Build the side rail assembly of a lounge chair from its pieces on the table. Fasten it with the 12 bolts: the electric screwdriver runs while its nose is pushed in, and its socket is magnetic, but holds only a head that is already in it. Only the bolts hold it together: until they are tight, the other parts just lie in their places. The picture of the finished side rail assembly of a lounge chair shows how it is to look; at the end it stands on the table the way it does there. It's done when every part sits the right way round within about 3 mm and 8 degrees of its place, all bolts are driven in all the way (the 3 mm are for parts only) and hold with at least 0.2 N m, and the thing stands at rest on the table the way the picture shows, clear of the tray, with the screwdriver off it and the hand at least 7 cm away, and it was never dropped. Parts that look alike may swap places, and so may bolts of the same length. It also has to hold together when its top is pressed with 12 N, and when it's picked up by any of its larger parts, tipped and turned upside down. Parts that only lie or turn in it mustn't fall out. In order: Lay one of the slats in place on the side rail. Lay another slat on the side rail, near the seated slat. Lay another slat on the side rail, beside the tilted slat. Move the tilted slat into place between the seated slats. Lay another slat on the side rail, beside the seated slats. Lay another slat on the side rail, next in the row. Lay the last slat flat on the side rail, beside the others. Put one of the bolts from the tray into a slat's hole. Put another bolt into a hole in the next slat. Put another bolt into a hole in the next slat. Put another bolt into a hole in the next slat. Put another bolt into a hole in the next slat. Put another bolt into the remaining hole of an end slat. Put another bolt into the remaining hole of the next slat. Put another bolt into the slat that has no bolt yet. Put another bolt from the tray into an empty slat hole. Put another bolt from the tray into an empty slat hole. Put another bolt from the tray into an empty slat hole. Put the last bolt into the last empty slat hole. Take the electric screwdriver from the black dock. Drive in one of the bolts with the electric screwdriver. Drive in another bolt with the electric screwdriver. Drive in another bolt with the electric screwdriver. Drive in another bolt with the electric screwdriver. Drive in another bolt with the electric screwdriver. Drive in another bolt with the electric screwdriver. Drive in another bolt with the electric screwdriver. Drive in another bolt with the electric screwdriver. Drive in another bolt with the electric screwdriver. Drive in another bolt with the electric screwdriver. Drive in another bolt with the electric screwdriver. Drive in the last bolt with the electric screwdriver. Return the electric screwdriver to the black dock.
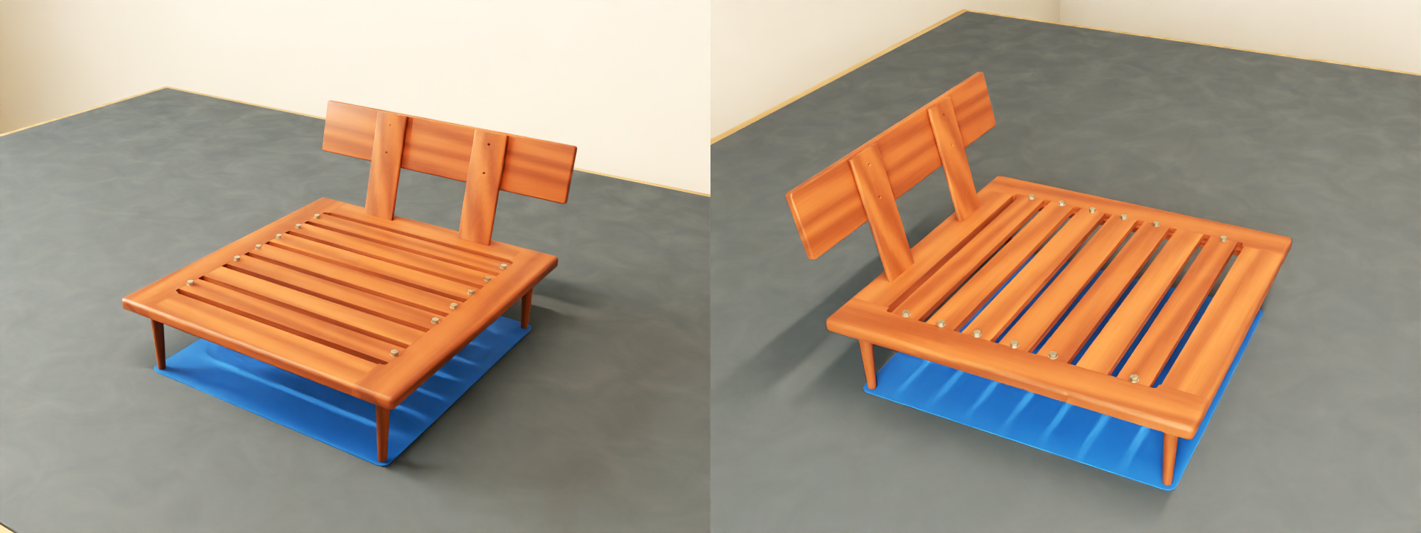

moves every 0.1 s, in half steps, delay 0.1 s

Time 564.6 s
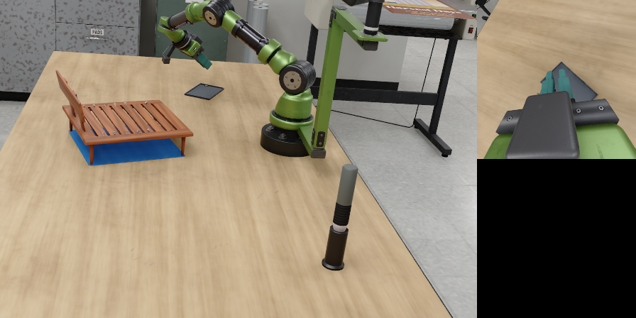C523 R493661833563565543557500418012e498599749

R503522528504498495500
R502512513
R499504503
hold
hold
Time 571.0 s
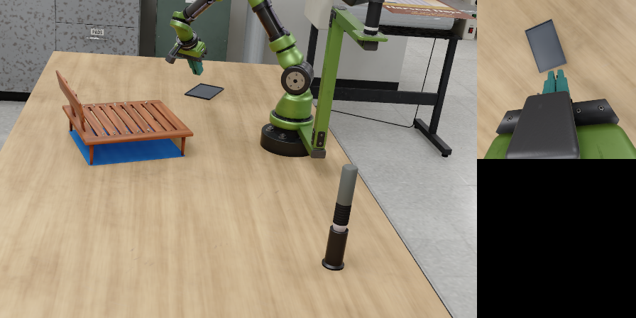C523 R485656791522585547590501456006e523561722

R484484398479472506500
R483486401479472506500
R483490401478470505500
R488494398477470503500
R492496396479470502500
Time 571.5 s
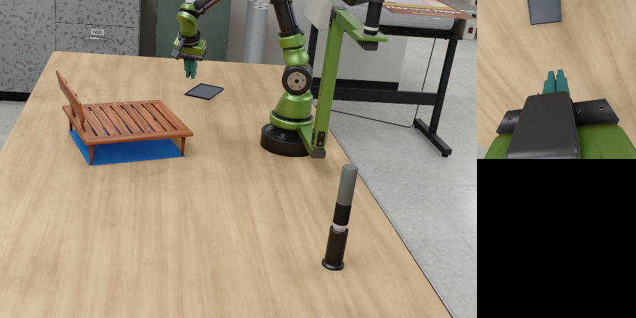C523 R480652763505594534599501483006e537555717

R489496395479470502500
R486496393478470500500
R485494391477470498500
R485492391478470496500
R485494391478470496500
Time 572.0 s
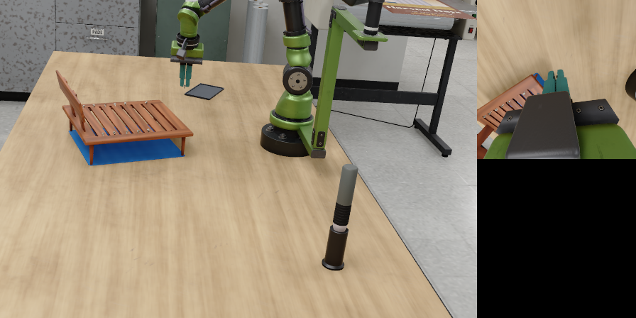C523 R477651734498599515599500512006e543553714

R487496390478470496500
R490498388479470495500
R492500387478472493500
R492504392480472492500
R491508395480472492500
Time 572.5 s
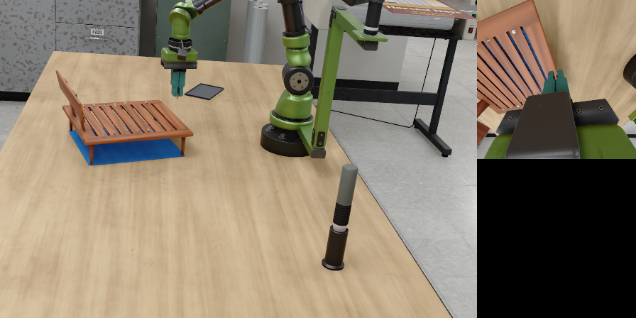C523 R474650704502600495592500538006e539554711

R492514396482474491500
R491522408485476492500
R492532428487480493500e451520496
R495536455490486494500
R498530483
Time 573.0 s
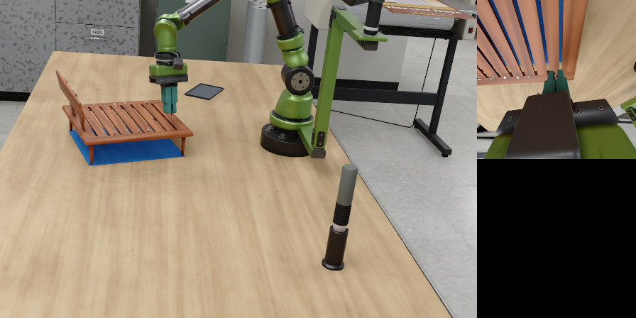C523 R472656680512598483581500558006e526559709

R501520497498498501500
hold
hold
R500500500
R500500500
hold
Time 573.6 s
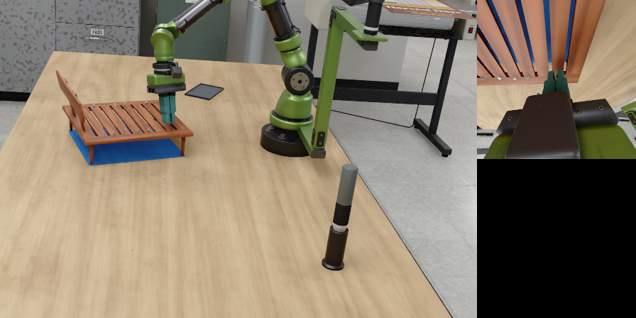C523 R472660679513597482580500559006e525559709

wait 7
R503502496
R505506493
R507506492
R506506495
R503504496
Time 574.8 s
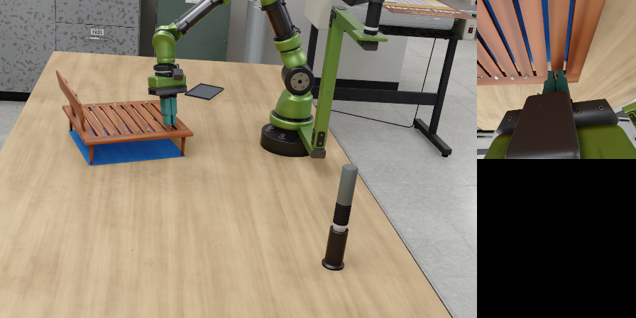C523 R473661677513597482580500559006e525559708

R499504498
R500504500
R502504499
R502504499
R500504500
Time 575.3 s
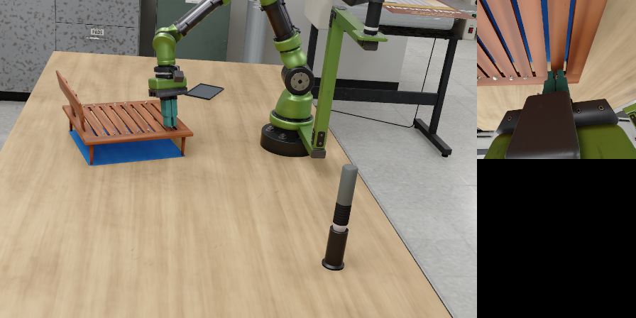C523 R473662677513597482580500559006e525560708

R500504500
R499504503
hold
hold
hold
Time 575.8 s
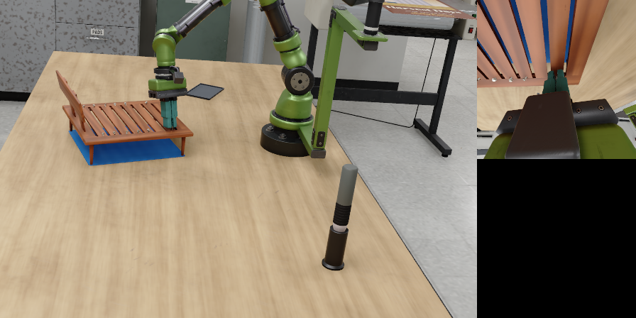C523 R473663677513597482580500559006e524560708

hold
hold
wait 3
R499502498
R499504498500498500515
R500502500500498500505
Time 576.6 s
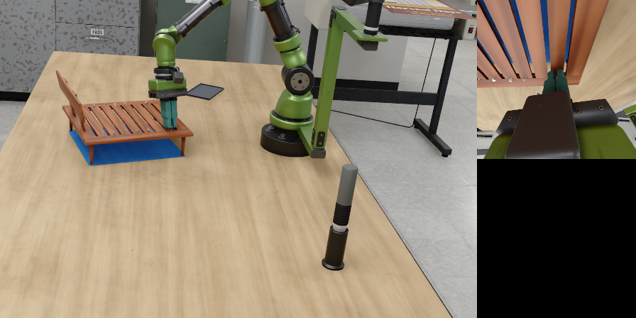C523 R473663677513597482580500560006e524560708

R500500500
hold
hold
hold
hold
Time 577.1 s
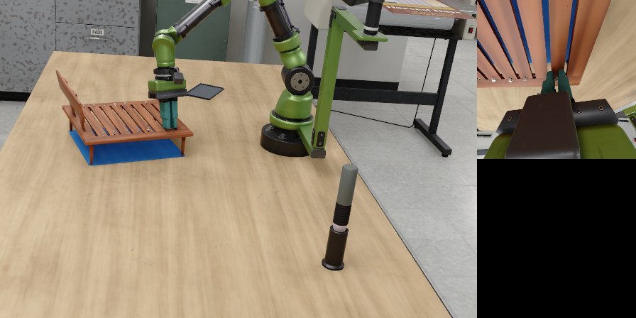C523 R473663677513597482580500560011e524560708

hold
hold
hold
hold
hold
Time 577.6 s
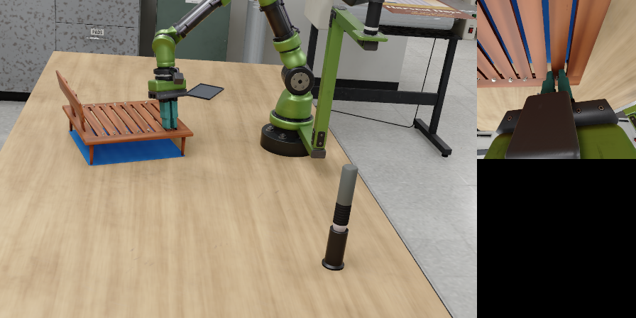C523 R473663677513597482580500560011e524560708

hold
hold
hold
hold
hold
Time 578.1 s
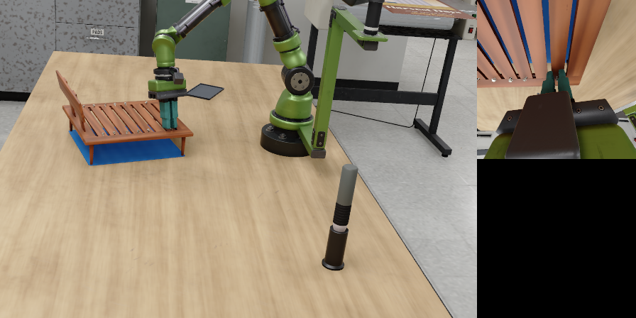C523 R473663677513597482580500560011e524560708

hold
hold
hold
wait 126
R500498500
R500486500
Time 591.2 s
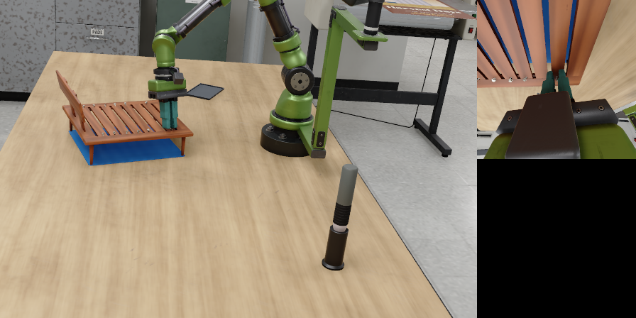C523 R473663677513597482580500560011e524560708

R502470499500496500500
R512458487503484501500
R520454474505472504540
R530458462505466506540
R536466457505466506540
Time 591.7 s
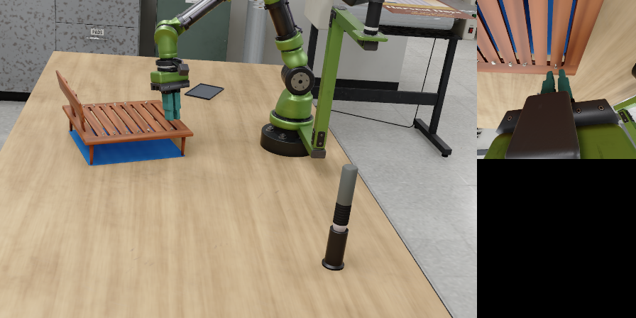C523 R476654673513598486570501571011e531557707

R538472456505464506540
R537476454505464506534
R536480452504464507500
R538484451504464507500
R539486453504464507500
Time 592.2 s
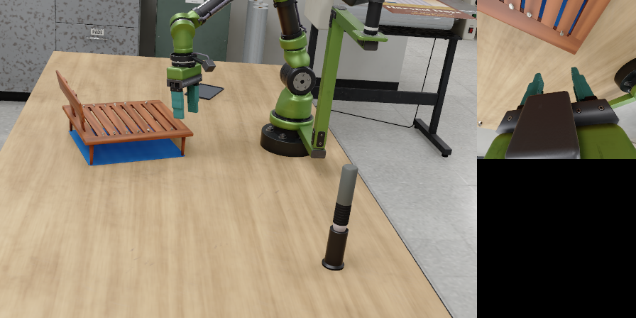C523 R486647661510599495543501590058e538555704

R537484454503464505500
R539486453501464506500
R539488453502464508500
R541490452500464509500
R539488453499466507500
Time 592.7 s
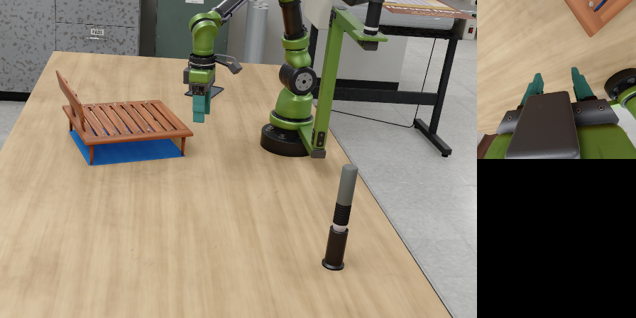C523 R497643648504600500509500600058e542554702

R537490454499466507500
R534492456500464509500
R534494456499464507500
R535494453497464508500
R535496451497464508500
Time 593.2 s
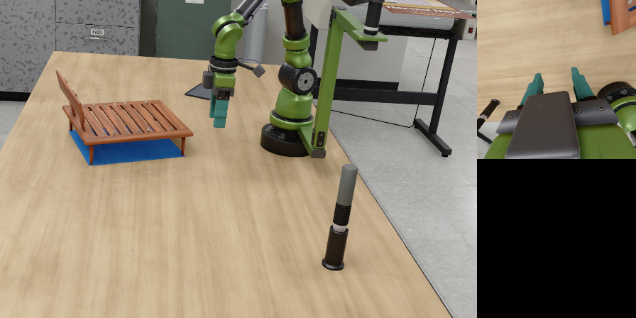C523 R507641635497600499476500597058e544554699

R534496451496464506500
R534496451496464506500
R537498450495464507500
R537498450495464507500
R536498452495464507500
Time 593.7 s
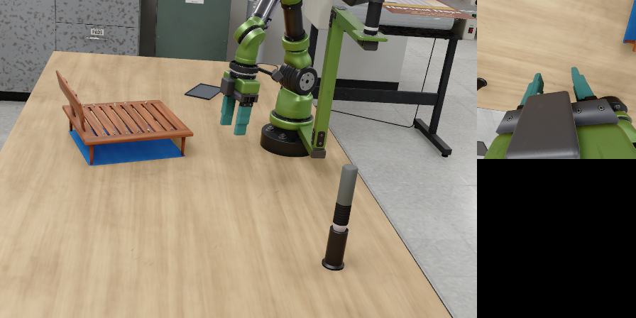C523 R517640621491599493444500583058e543555695

R536498452494466505500
R538496451494464505500
R537498450494464505500
R538500447494464505500
R538502447493464504500
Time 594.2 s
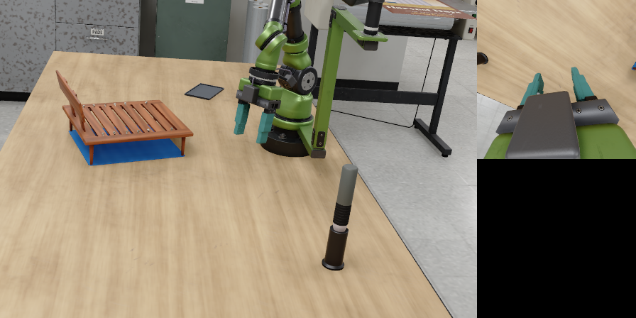C523 R527639608489598485420500560058e541557689

R537502450491464505500
R537502450491464505500
R540502450492464502500
R540500450492466502500
R539500449492466502500
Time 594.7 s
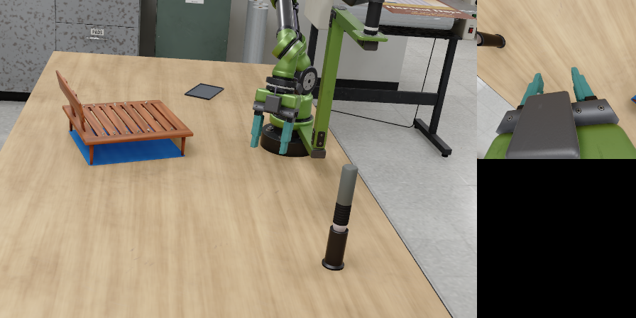C523 R537640594493596474404500529058e538561682

R541502448491464500500
R541504448491464500500
R539506449491464500500
R541506448491464500500
R543506447491464500500e483532462
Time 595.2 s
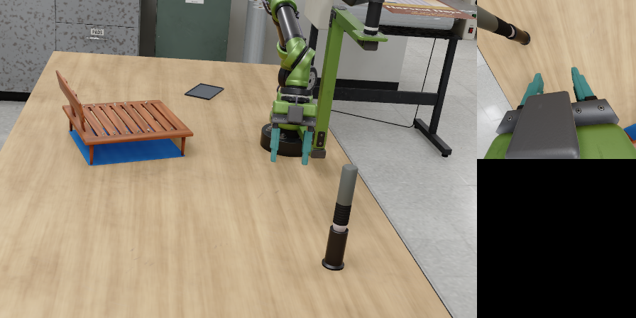C523 R548641580502594466400500496058e535567673

R544508446490464498500
R547508447490464498500
R549506450492466497500
R546506458494470496500
R541504466494474496500
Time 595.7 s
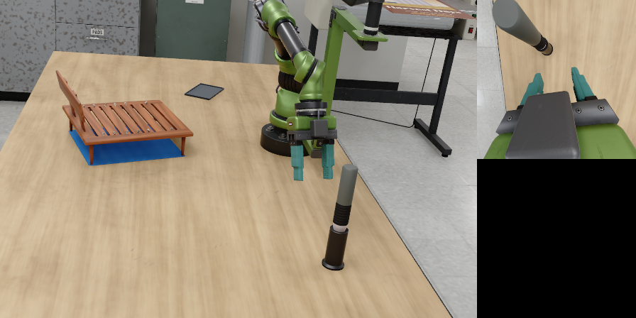C523 R561643566515591462407500463058e533577661

R530502476495482498500
R520500486497490499500
R512500494497494499500
hold
hold
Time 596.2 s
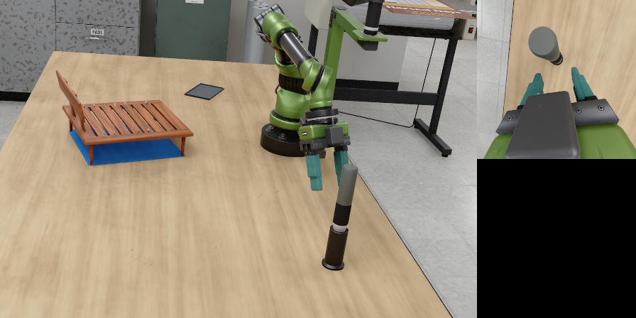C523 R567643561521590461412500452058e533581658

hold
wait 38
R501500497
R508502485
R516504474500500500488
R520508469
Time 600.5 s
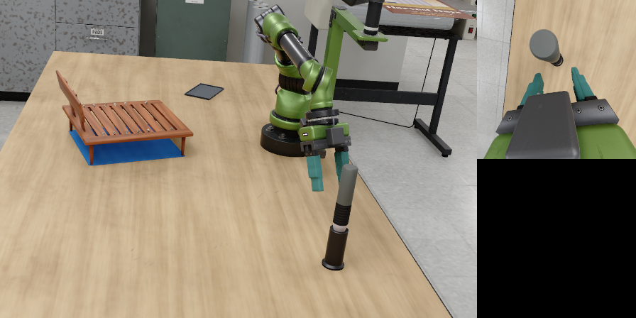C523 R568643559521590461412500452058e535583655

R521508467e518534469
R519504468
R518502473e513534473
R514502479
R510500484
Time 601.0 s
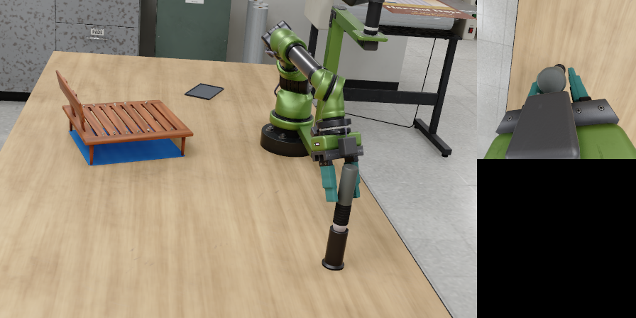C523 R574645551521590461412500452046e540591648

R506498490
hold
hold
hold
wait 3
Re495506498
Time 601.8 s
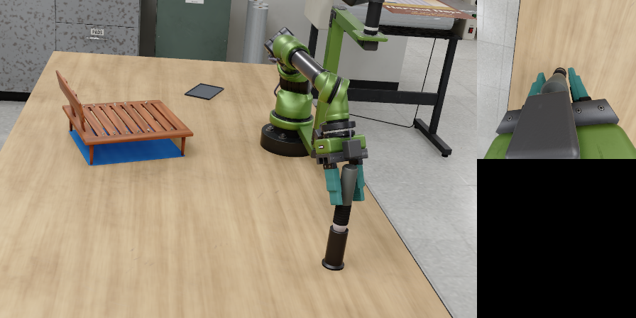C523 R575645549521590461412500452046e541592647

R498502501
R496502502
Re495506498
hold
Re496508497
